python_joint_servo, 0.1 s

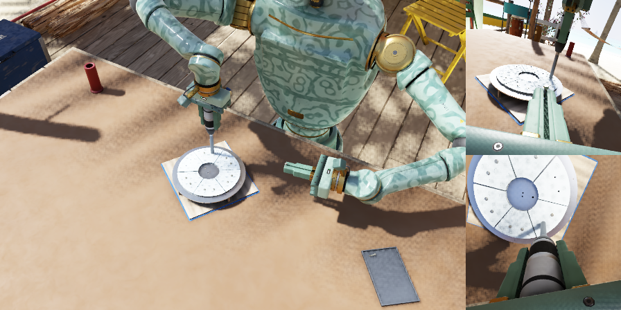R joints 129 38 -107 116 135 -96 102, 463 -144 169, 0 1 -100, 1 -100 -1, 33. L joints 56 63 -67 114 -28 38 -113, 464 109 120, 15 -99 -7, -99 -15 0, 2. Torso joints 201. Base. Camera 1157 340 976, -57 -34 -75, -51 86 0
right.servo_j([2.251, 0.665, -1.872, 2.024, 2.363, -1.672, 1.775])
right.gripper.move(0.033)
left.servo_j([0.984, 1.103, -1.165, 1.992, -0.493, 0.658, -1.967])
left.gripper.move(0.002)
torso.move(0.201)
base.move(0.000, 0.000, 0.000)

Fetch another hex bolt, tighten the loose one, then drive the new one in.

right.servo_j([2.243, 0.665, -1.876, 2.024, 2.353, -1.668, 1.776])
right.gripper.move(0.023)
left.servo_j([0.987, 1.102, -1.166, 1.991, -0.494, 0.657, -1.964])
left.gripper.move(0.005)
